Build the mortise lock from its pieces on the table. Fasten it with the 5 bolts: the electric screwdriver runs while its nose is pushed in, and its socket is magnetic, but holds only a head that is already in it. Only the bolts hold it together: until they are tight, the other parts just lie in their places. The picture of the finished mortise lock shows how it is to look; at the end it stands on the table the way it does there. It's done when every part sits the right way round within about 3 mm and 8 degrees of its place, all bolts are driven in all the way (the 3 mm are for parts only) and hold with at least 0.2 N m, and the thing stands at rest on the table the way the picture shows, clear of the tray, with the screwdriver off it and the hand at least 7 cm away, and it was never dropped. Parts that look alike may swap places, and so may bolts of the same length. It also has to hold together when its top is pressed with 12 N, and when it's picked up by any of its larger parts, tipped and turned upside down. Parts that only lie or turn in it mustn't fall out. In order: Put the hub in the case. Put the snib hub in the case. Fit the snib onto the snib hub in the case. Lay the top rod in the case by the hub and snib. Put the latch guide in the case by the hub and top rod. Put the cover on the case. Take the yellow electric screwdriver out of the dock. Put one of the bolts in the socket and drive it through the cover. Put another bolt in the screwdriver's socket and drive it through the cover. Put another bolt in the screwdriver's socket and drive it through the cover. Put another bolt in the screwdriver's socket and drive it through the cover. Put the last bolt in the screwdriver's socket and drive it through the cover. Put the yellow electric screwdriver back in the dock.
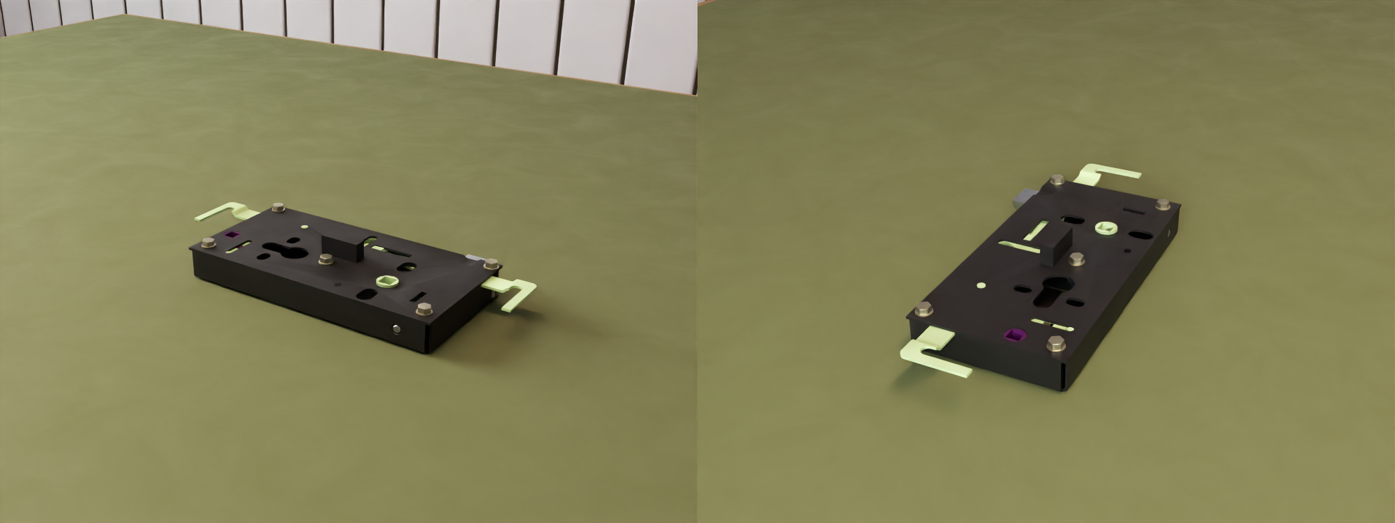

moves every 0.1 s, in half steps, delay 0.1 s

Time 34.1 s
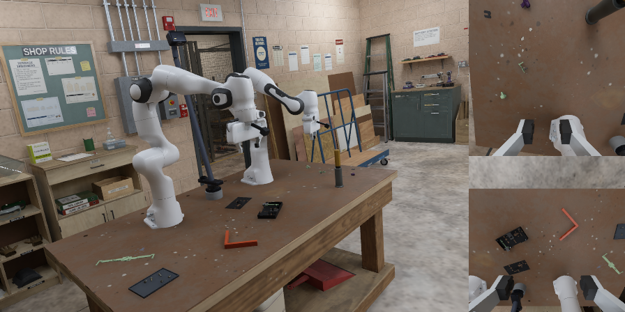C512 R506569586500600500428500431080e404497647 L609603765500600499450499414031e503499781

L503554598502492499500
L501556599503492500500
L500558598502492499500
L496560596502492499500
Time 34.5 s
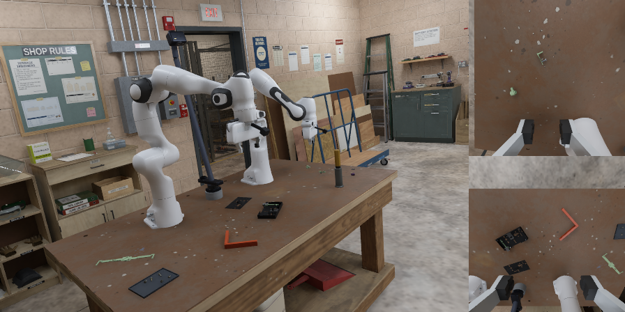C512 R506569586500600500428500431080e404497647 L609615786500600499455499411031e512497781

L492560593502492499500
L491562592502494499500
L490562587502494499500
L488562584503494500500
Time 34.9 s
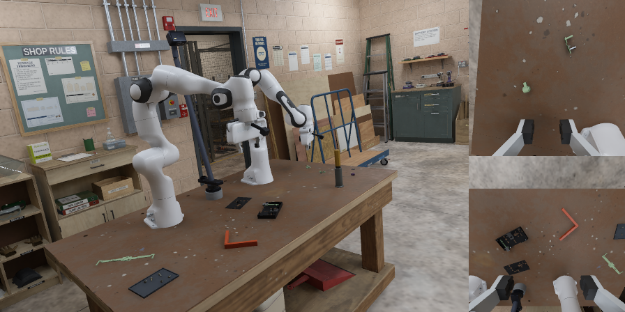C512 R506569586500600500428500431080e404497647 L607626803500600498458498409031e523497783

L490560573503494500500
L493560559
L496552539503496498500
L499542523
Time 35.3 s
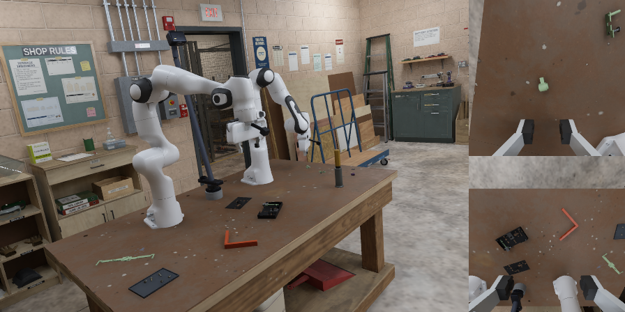C512 R506569586500600500428500431080e404497647 L605640818500600499462499408031e544499785

L502530510
L502520503
L501510502
hold
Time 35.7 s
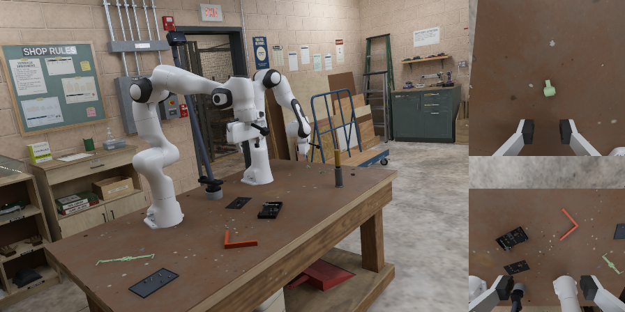C512 R506569586500600500428500431080e404497647 L605644820500600500462500407031e550501785

L500500500
hold
hold
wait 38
L500500500500504500500
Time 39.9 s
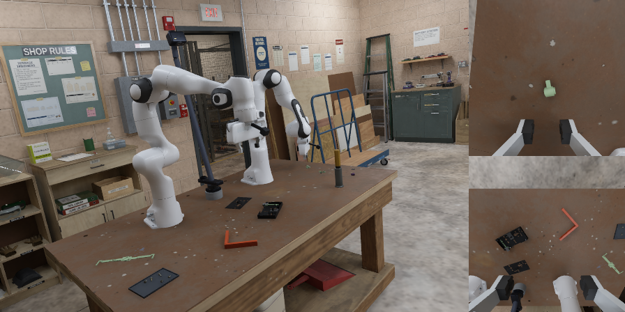C512 R506569586500600500428500431080e404497647 L605644820500600500462500407031e551501785

L500502500500510500500
L501506502500522500500
L501508502500534500500
L504510502500548500500
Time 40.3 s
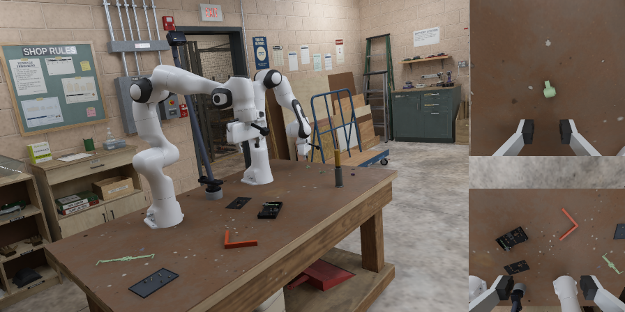C512 R506569586500600500428500431080e404497647 L605645820500600500448500414031e552502785

L504514502500562500500
L502516503500570500500
L502516503500572500500
L503516505500572500500
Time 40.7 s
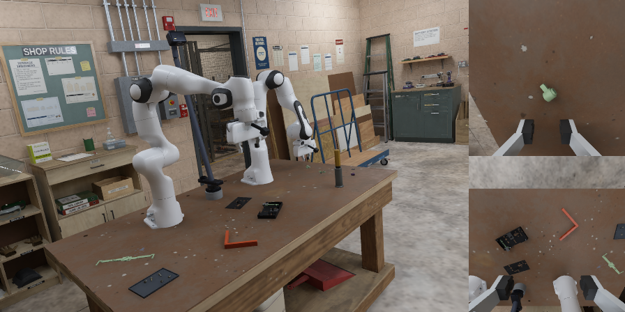C512 R506569586500600500428500431080e404497647 L606648821500600500413500450031e556503787

L505518504500574500500
L502520503500568500500
L502520503500560500500
L502520503500548500500
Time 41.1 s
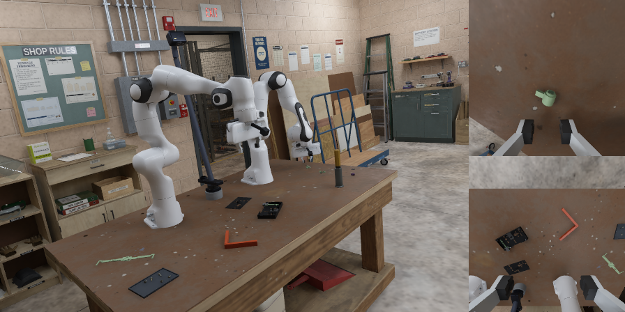C512 R506569586500600500428500431080e404497647 L607652821500600500400500494031e559505790

L503518500500534500500
L500514500500520500500
L500510500500510500500
L498506501
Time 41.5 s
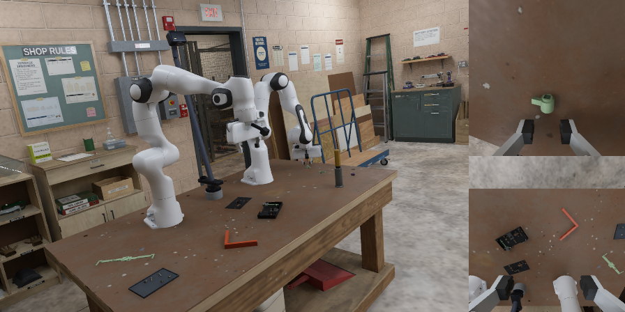C512 R506569586500600500428500431080e404497647 L607656822500600500402500518031e562508794

hold
hold
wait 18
L500502500
L500506500
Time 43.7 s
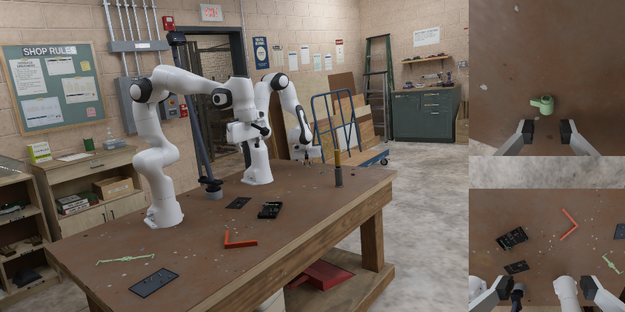C512 R506569586500600500428500431080e404497647 L607656822500600500402500518031e563508794

L500508500
L500512500
L500514500
L500514500
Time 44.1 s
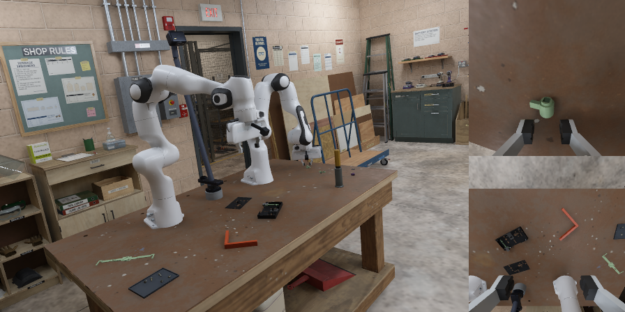C512 R506569586500600500428500431080e404497647 L607658822500600500402500518031e565510795

L500508500
L500506500
L501506502
hold
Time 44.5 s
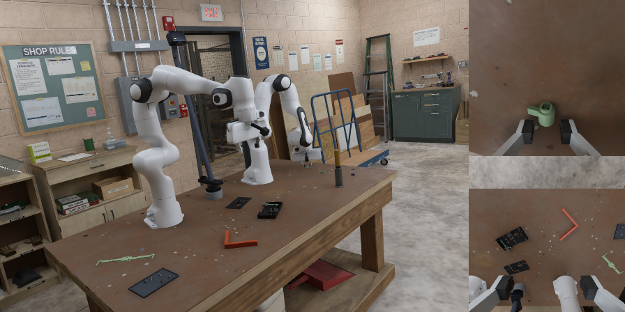C512 R506569586500600500428500431080e404497647 L607660822500600499402500518031e566510796

L500502500
hold
hold
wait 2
L500500500500498500497
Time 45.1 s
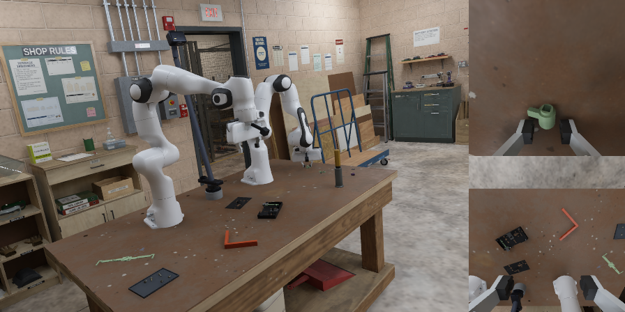C512 R506569586500600500428500431080e404497647 L607660822500600500402500518031e567511796

hold
hold
L500500500500500500497
hold
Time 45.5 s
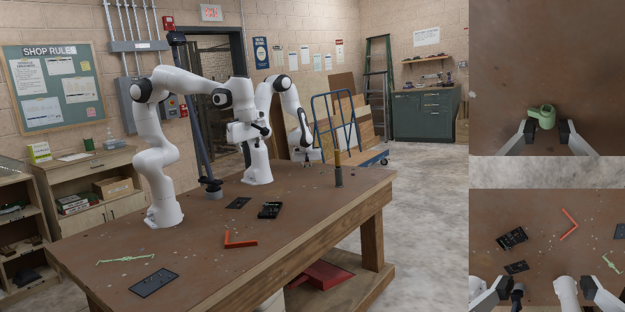C512 R506569586500600500428500431080e404497647 L607660822500600500401500517024e567511796

L500500500500500500497
hold
L500500500500500500497
hold
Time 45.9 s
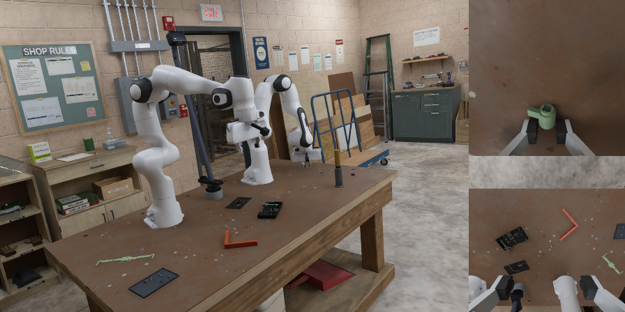C512 R506569586500600500428500431080e404497647 L607660822500600500401500517019e567511796

L500500500500500500497
hold
L500500500500500500497
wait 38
R502502503 L500496500
R505504507502500499500 L500492500
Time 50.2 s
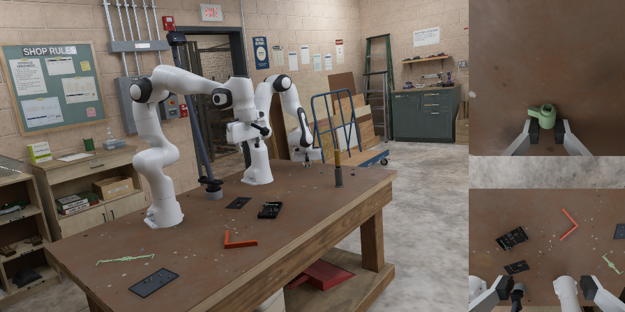C512 R506569586500600500428500431080e404497647 L607660822500600500401500517018e566511796

R509506509504498499500 L500484500
R510506510504498499500 L499476498
R513508515506498498500 L501468494
R517510520508498497500 L501460484498502501500
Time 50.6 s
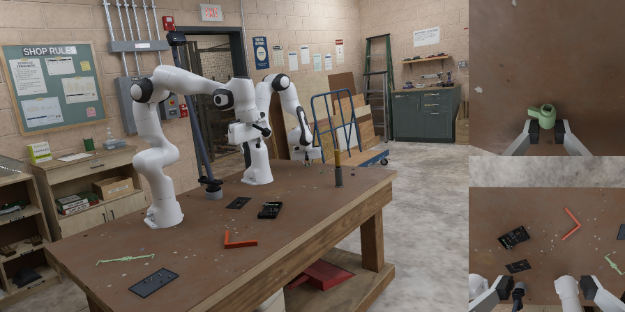C512 R508570588501600503428502430080e405497646 L607656822500600500401500517018e562508793

R518514522508498497500 L502450472496502501500
R521516527509498496460 L505438458496500501500
R523518530510498498460 L507430444494500502500
R527522532512498496460 L508422435492502503500
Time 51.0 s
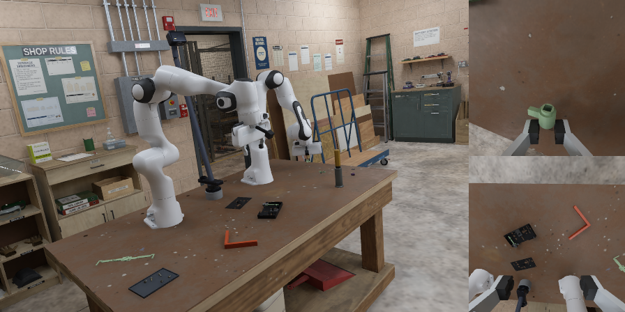C512 R511573592503600508429508430080e407497646 L607647816500600498402500517018e553502788

R529522534512496496460 L505420428491502504500
R530522535512496496472 L506418425490502502500
R530524535514496495500 L504422422488502504500
R529524534513498494500 L504424422488502504500
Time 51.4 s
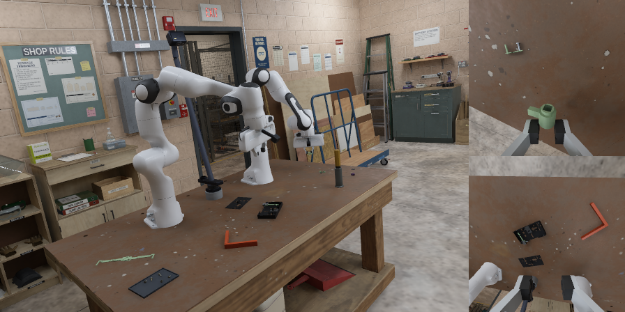C512 R518578601505598519432517429028e412499643 L609628799498600491402500518018e528496777

R529526534513498494500 L503426417489502505500e423502471
R528526536514496495500 L502428416488502504500
R527526535512496496500 L498430413488502504500
R529526534511498495500 L496434410488502504500
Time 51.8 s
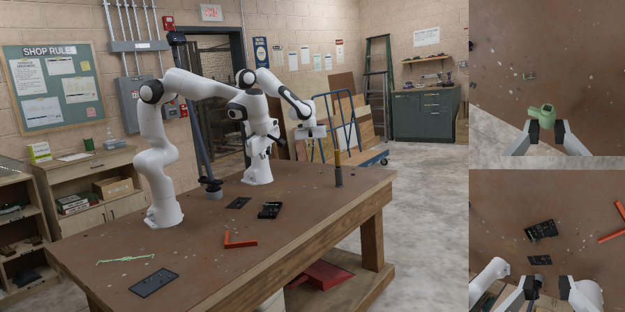C512 R524584608508596528434526430028e416500642 L609613782496599484402499520018e512497772

R529526534513498494500 L495436406486502505500
R526528533514498495500 L493440403485504503500
R526528533511498495500 L489444400485504503500e462510498
R526528533511496495500 L486452400485502503500
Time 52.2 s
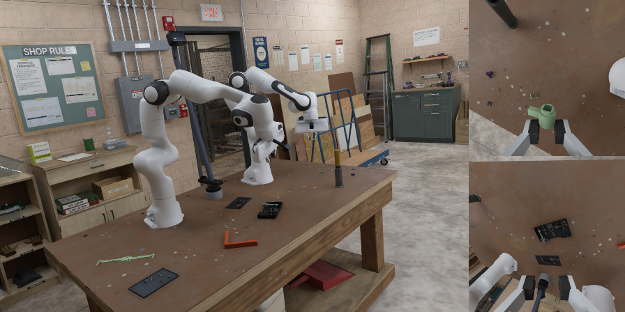C512 R530589615510592537436535431028e421502640 L607599762493597475402498521018e502500772

R527528535511496495500 L483458399483502504500
R526528533513498494500 L478466398483502504500
R527530532513498494500 L475474395483502504500
R527530532511498495500 L471484396483502504500e493502507
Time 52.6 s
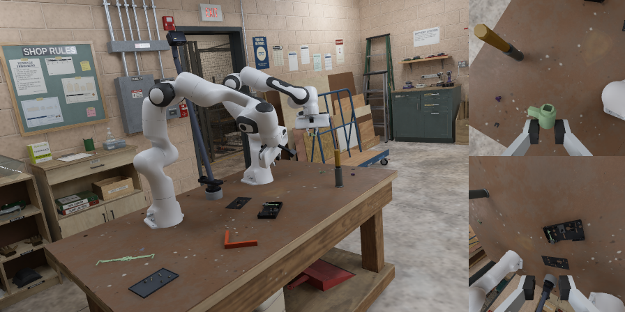C512 R536596622513588545439543433028e426504638 L603591740490594466403498523018e497501774

R527530535511498495500 L469492397485502503500
R526530530511498495500 L466500399485502503500
R526530530511498495500 L463510399483504504500
R527530532511498495500 L460518401483502504500
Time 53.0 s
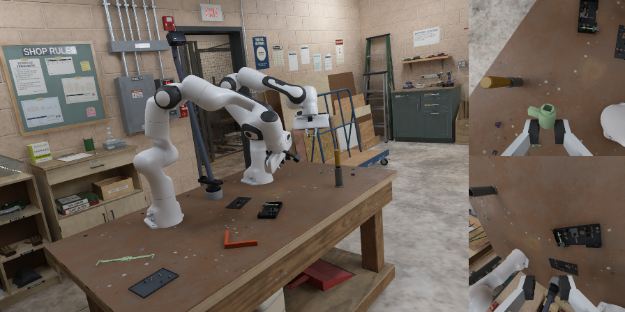C512 R542602629515584552442550436028e432507636 L596590719487589457403498524018e497501776

R526530530511498495500 L458526405485502503500e520494501
R525532529511498495500 L454534407485502503500
R525532532511498495500 L453540408485502503500
R523530533511498495500 L452546411485502503500
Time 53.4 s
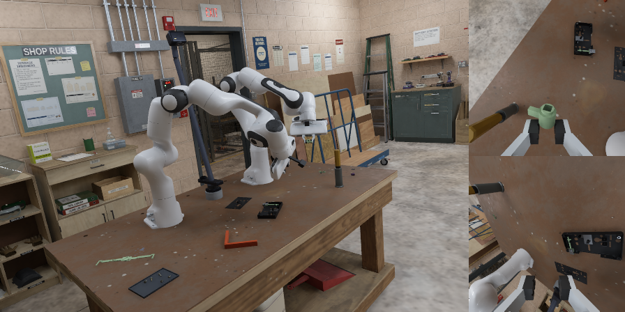C512 R548609636517579559445558439028e438512633 L587596699484584449403498526018e503499775

R522530528511500495500 L450550415487502502500
R520528525508500494500 L451554420487500502500
R518528526507498495500 L449558424487500502500
R517526525508498497500 L449564428488500504500
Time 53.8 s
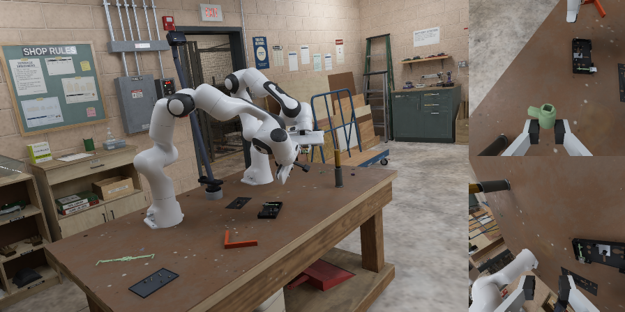C512 R552614641519574564448563442028e442515632 L578605683483580442404499527018e512497772

R515526521506500498500 L449568431490502502500
R512522521503500498500 L450568435490502502500
R511520522503500498500 L452568438490500502500
R507518517 L456564445491500501500
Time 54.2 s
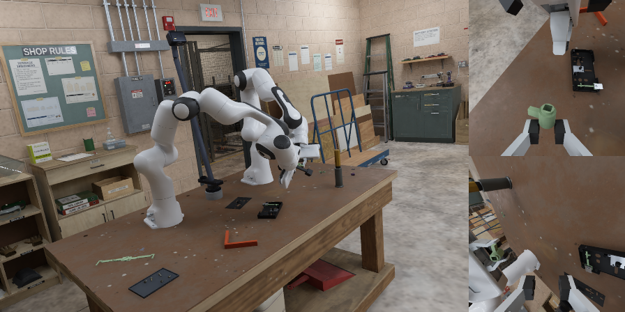C512 R555620646519571567450566445028e446519631 L567619668481574436404500528018e529498760

R506516513 L463556455492502503500
R505510511 L471540466494502502500
R504508509 L483526480
R502506506 L492514489498500501500
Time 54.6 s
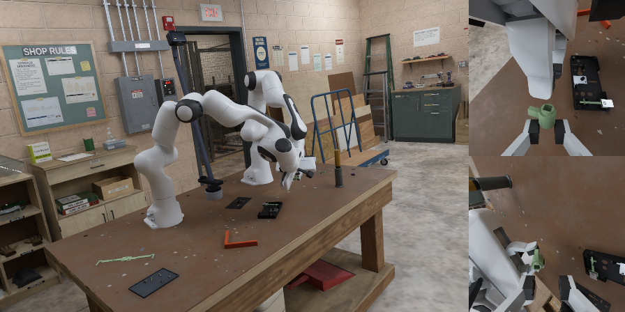C512 R556623649520570568450567445028e449521631 L559630658480571432404501529018e542503748

R502506506 L499506496
R501506504
hold
R501500502
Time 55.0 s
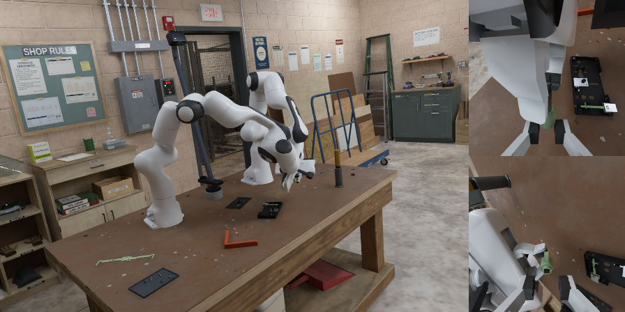C512 R557624651520570568450567445028e449522631 L558632657480570431404500529018e544505746

hold
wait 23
R500502503499500498500
R502506506498502497500
R502510510498504497500
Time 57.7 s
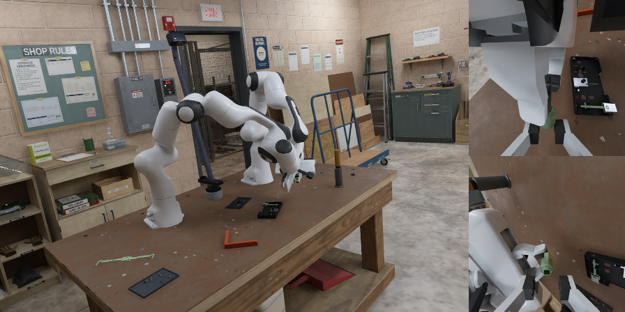C512 R557625651521571568450567445028e450522631 L558632657480570431404500529018e544505746

R502514513498504497500
R502514513
R502510510499502498500
R502506506
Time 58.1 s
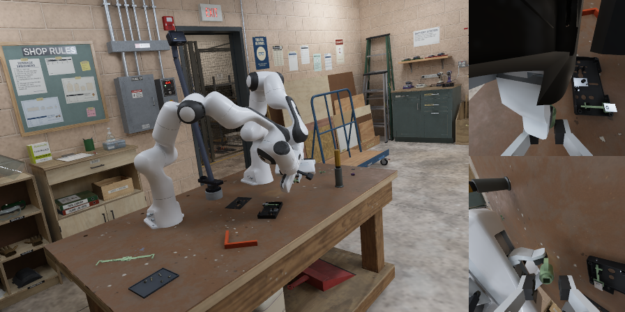C512 R557627653523571566450567445028e450522632 L558632657480570431404500529018e544505746

R501506504
R501504502
hold
hold
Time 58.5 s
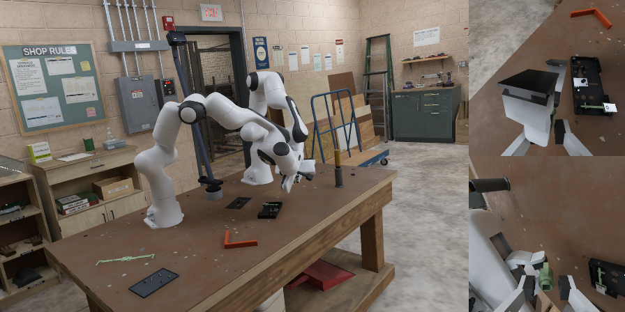C512 R558628654524571566450567445028e451523632 L558632657480570431404500529018e544505746

hold
hold
R500500500500500500493
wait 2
R500500500500500500493
hold
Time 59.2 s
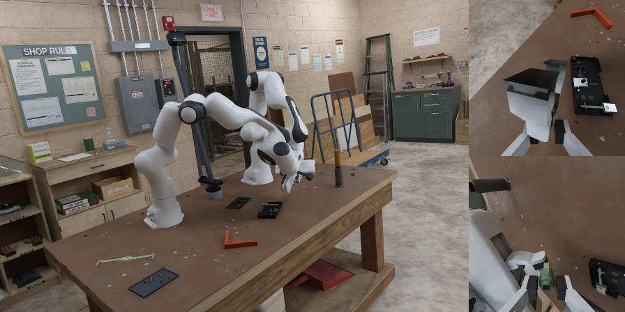C512 R558628654524571566450567445017e451523632 L558632657480570431404500529018e544505746

R500500500500500500493
hold
R500500500500500500493
R500500500500500500504
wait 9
L500500500500500500510
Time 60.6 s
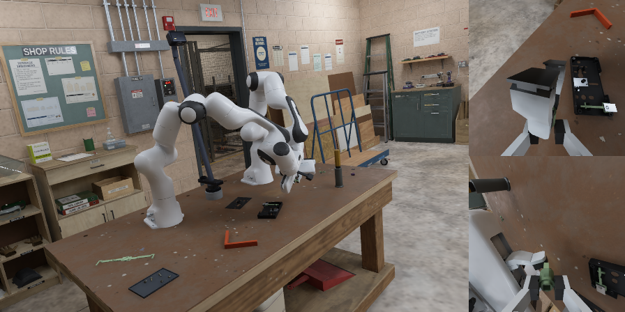C512 R558628654524571566450567445017e451523632 L558632657480570431404500529018e544505746

hold
hold
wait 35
R499500498 L500498503
R498498497 L501496504
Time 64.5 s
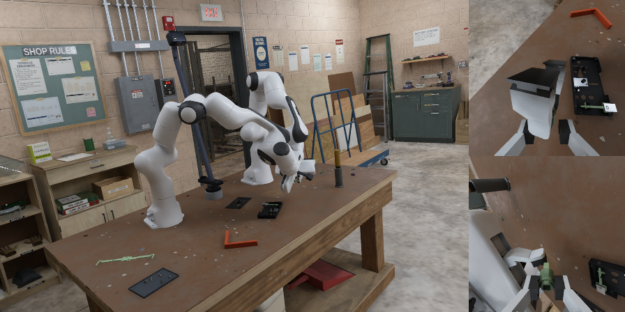C512 R558628654524571566450567445017e451523632 L558632657480570431404500529028e544505746

R498494494 L504488509
R496490491497498500500 L508480514
R492490489494492495500 L514466520502498499500
R488492489489486491500 L518450526504498499500
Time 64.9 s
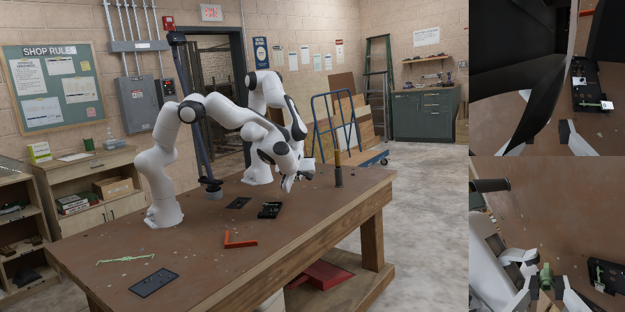C512 R557627653524572566451567445017e450522632 L559630659480570431404500529028e542503749

R481498491481476487500 L525432529506498501500
R475506496473466480500 L535420532507498500503
R470514499467458477500 L541412535509498499500e408486564
R470518502464452476500 L541406537509498499500
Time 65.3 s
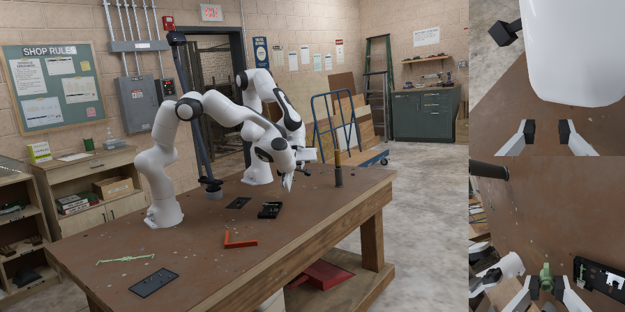C512 R552627651521579558474562426017e447518634 L566614666481573434404499527028e523497763

R470520502462446478500 L542408539510498498497
R468522500463444479500 L546410538512498499500
R467524501466442483500 L549412539512496499500
R467526501465442485500 L552414539512496499500
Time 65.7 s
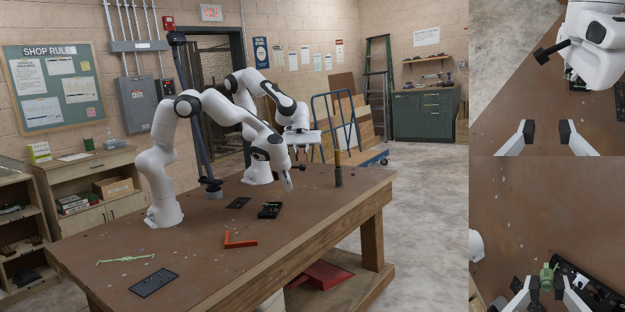C512 R546632651514590542517540410017e445516638 L575594674482578440403497525028e507498774

R467528501465440488500 L554418543513496498500
R467528501467438491500 L558422545513496498500
R468528500469438495500 L561428548513496498500e487504495
R467530499471438496500 L566436552514496500503
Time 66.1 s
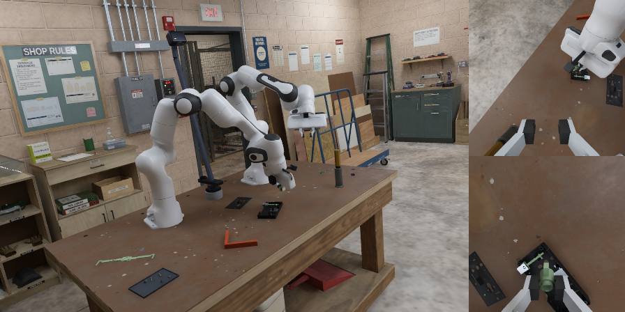C512 R539638652507597523560515421017e445515641 L587577683485584447402496522028e501500775

R468530500473440500500 L571448555516496499500
R471530501475444503500 L576460559518494497500
R476532500481456504500 L578476562518494497497
R480534499486466505500 L579490564518494497500e541492481
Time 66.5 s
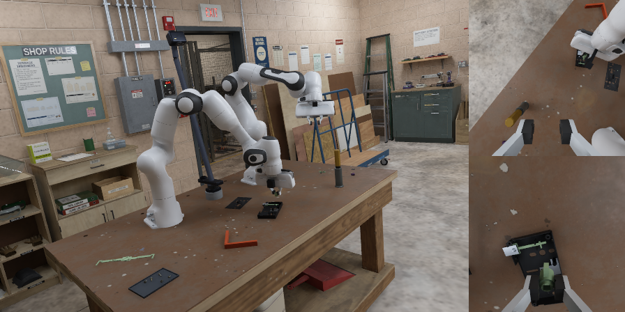C512 R533643652501600508586503449017e446515643 L600567694487589456402495518031e503499774

R488532501492480503500 L579510564519494499500
R494526502496490501500 L580526561518494497500
R497518500 L577544561516494499500
R500512500 L572554557515494497500
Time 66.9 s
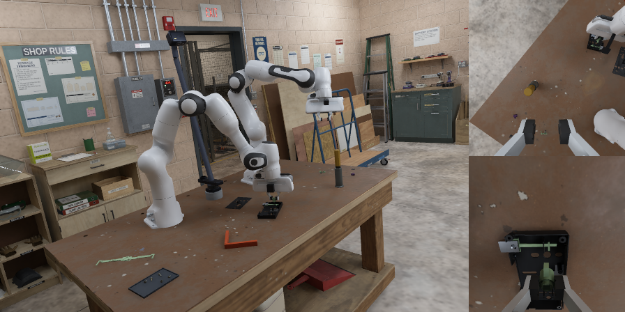C512 R530650652499600501594501465017e449517645 L616568708491594468401494512028e513497771

R500508500 L567566553515494497500
L563574548515496497503
L559582546512496496500
L553586544512496496500
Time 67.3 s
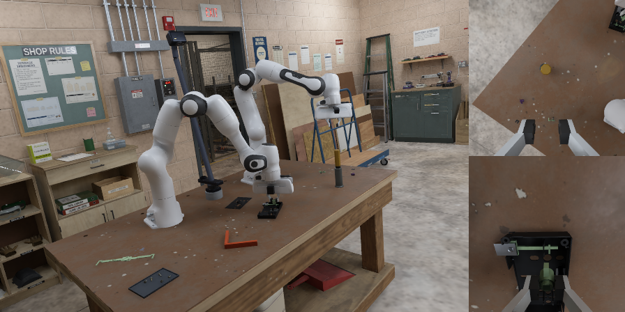C512 R530652651499600500594501465017e450518644 L632583722493598480400494507030e530497769

L549590542512496496497
L548594540512496496500
L547596535509496496500
L546596534509496496500
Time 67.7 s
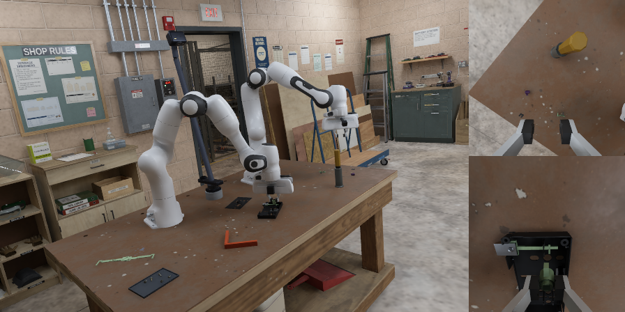C512 R530652651499600500594501465017e450518644 L642599730495599487400496504028e541498769

L543598533509496496500
L542600532508496497500
L538600530508498497500e582538509
L534598527507498495503
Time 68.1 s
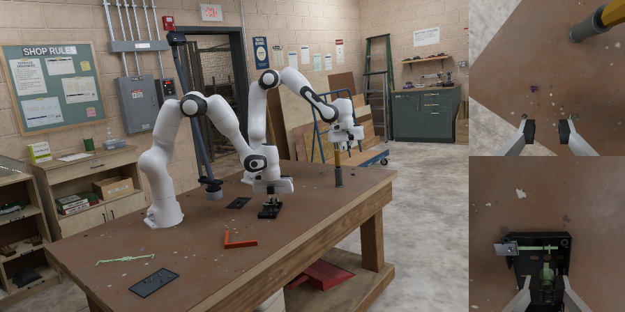C512 R530652651499600500594501465017e450518644 L652622739497600495400497500028e563506770

L528594522505498497500
L523586516505498497500
L517570510503498498497
L510552503
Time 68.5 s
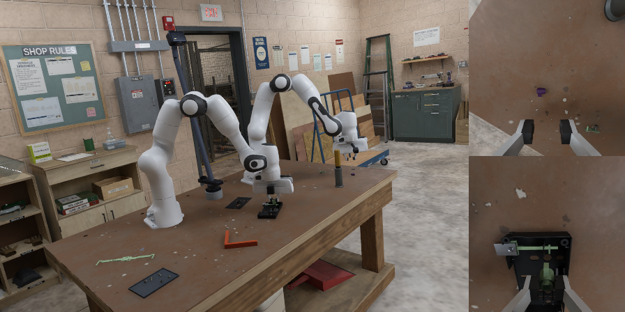C512 R530652651499600500594501465017e450518644 L658638744499600499400499498031e573512771

L504534499
L502520499
L502508499
L499504498
